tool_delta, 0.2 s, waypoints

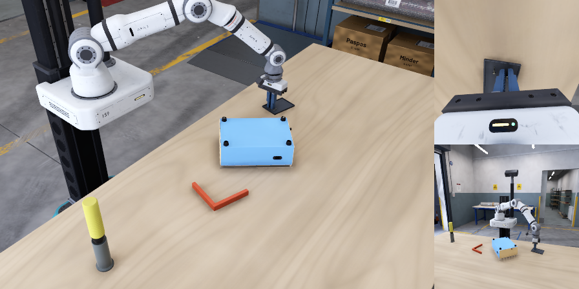R 221 963 1553, 0 100 0, -77 0 64, 7. Base. Camera 978, 0 60 80, 100 0 0

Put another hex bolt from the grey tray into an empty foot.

R500500500500500500494 B500500500
